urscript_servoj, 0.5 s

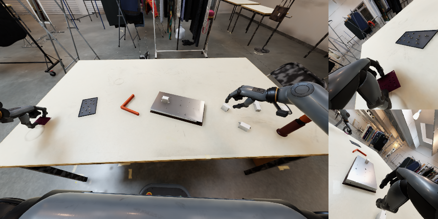R joints -8 75 11 116 111 -51 -39, 519 -327 129, 22 26 -94, 60 72 34, 15, tips 16 24 124, 26 69 125, 6 44 75, -13 40 66. L joints -23 89 7 78 109 -40 -25, 441 697 32, 2 0 -100, -100 -7 -2, 22, tips 18 -19 108, 26 -71 109, 6 -44 70, -13 -40 62. Torso joints 547. Base. Camera 127 3 536, 64 2 -77, 4 -100 0
servoj([-0.1344, 1.3083, 0.1973, 2.0186, 1.9319, -0.8946, -0.6855]) # right
rq_move(214) # right
set_thumb([0.016, 0.024, 0.124]) # right
set_index([0.026, 0.069, 0.125]) # right
set_middle([0.006, 0.044, 0.075]) # right
set_ring([-0.013, 0.040, 0.066]) # right
servoj([-0.4024, 1.5460, 0.1282, 1.3618, 1.8961, -0.6907, -0.4284]) # left
rq_move(197) # left
set_thumb([0.018, -0.019, 0.108]) # left
set_index([0.026, -0.071, 0.109]) # left
set_middle([0.006, -0.044, 0.070]) # left
set_ring([-0.013, -0.040, 0.062]) # left
set_torso([0.547])
set_base([0.000, 0.000, 0.0000])

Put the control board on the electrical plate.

servoj([-0.1344, 1.3052, 0.1927, 2.0168, 1.9298, -0.8927, -0.6898]) # right
rq_move(213) # right
set_index([0.025, 0.069, 0.125]) # right
set_middle([0.006, 0.044, 0.074]) # right
servoj([-0.3755, 1.5643, 0.1047, 1.3615, 1.9143, -0.7252, -0.3829]) # left
rq_move(202) # left
set_thumb([0.018, -0.019, 0.107]) # left
set_index([0.026, -0.068, 0.109]) # left
set_torso([0.549])
set_base([0.000, 0.000, 0.0001])
